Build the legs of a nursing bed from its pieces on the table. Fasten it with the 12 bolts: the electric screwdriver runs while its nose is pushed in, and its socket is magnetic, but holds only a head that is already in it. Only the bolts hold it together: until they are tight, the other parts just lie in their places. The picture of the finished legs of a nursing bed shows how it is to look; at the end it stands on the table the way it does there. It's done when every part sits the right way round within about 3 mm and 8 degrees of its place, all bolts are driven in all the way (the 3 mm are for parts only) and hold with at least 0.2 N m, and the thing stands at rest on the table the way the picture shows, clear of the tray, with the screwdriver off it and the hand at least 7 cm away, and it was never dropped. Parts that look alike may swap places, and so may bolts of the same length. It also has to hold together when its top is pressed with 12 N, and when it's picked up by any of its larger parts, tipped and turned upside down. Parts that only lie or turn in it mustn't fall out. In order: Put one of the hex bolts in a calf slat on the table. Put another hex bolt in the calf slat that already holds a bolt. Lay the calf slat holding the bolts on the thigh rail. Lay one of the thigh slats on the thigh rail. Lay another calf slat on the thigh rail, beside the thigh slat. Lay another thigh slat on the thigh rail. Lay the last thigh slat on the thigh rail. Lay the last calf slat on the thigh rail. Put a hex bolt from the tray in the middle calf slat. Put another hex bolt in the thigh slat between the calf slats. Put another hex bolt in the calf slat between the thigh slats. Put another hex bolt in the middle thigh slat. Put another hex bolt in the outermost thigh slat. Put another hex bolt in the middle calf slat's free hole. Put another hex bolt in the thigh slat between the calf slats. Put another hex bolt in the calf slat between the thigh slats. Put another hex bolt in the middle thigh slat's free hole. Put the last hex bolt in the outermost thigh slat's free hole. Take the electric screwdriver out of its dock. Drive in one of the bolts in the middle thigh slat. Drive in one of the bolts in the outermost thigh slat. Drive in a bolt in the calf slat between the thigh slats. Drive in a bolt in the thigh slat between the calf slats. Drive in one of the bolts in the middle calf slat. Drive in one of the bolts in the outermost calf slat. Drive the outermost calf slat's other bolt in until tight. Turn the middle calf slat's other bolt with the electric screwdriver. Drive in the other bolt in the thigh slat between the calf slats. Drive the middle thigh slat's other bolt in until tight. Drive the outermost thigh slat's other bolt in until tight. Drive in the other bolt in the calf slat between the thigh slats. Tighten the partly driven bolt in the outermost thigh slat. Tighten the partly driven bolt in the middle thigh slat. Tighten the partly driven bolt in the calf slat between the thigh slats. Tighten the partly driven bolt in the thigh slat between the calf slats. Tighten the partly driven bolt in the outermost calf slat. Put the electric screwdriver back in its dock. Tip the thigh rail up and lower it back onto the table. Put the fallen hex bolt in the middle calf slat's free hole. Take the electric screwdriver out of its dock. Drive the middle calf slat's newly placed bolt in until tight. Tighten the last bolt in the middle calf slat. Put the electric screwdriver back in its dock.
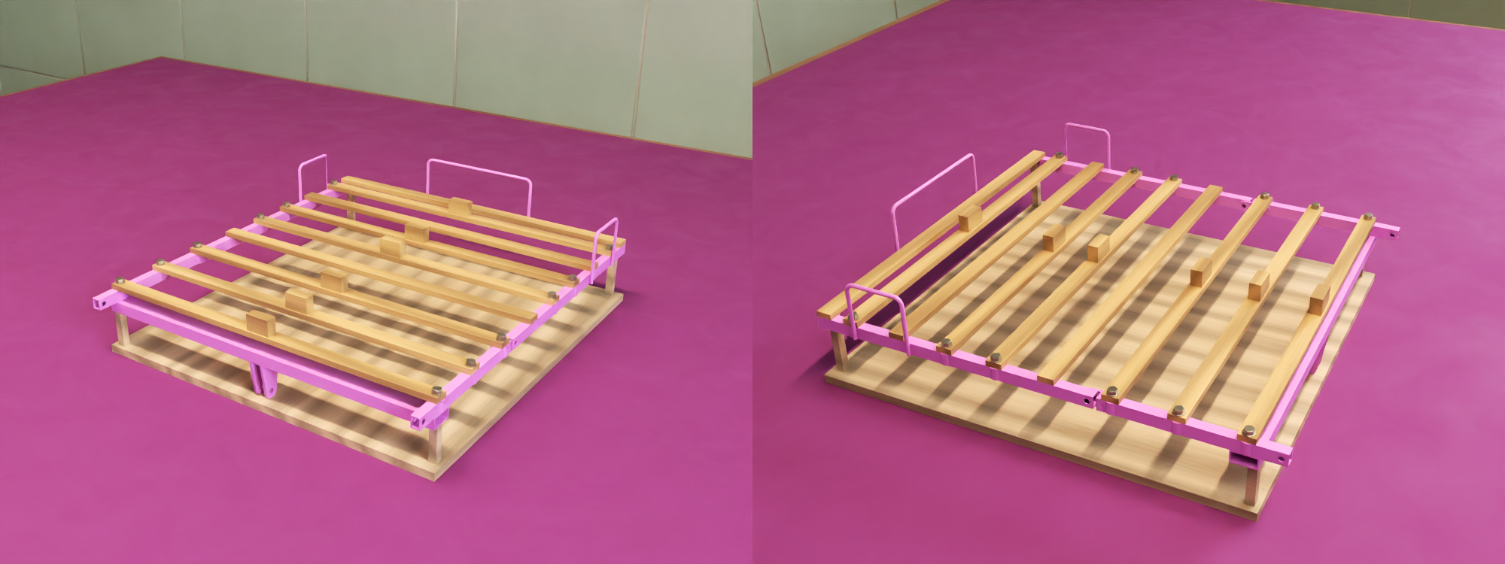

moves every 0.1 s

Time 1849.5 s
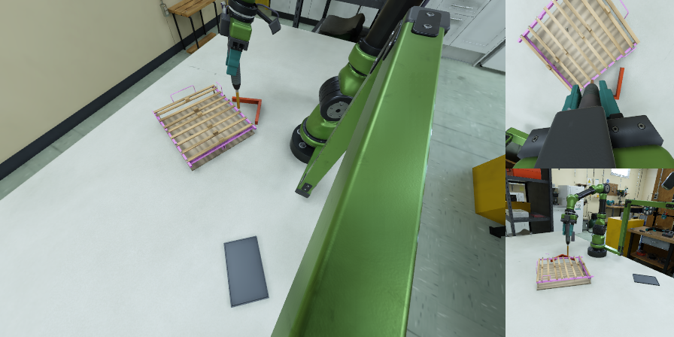C561 R483577380471596497488500599034e567500349

hold
hold
R500499500
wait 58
R498498502
R495496505
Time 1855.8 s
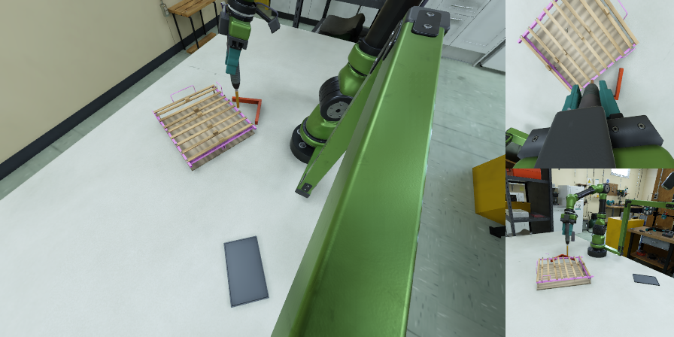C561 R483577381471596497488500599034e566500349

R490494513
R485494520
R482498524
R481502525
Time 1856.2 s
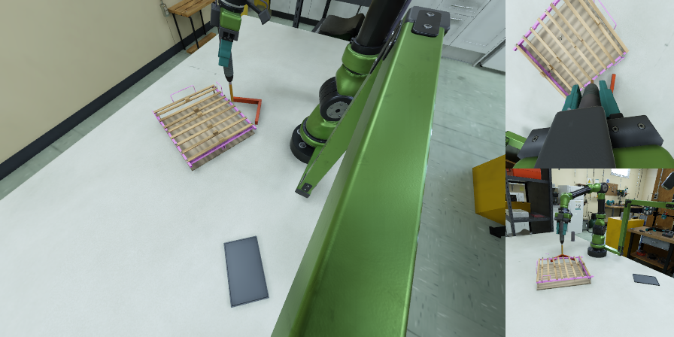C561 R476576389471596496487500599034e557499350

R485504519
R492504511
R497504504
R500504501
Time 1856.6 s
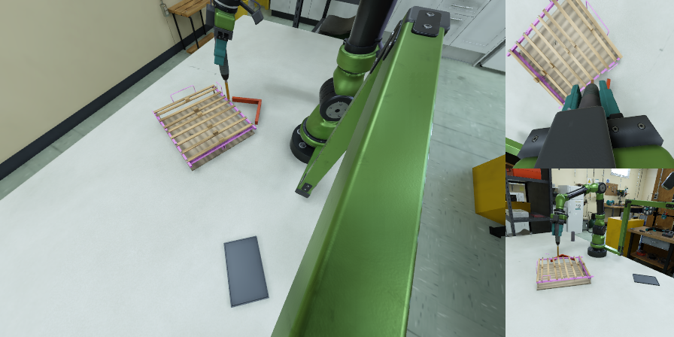C561 R473578394471595496488500599034e550500352

R501503500
R500503501
R500503501
R500503500
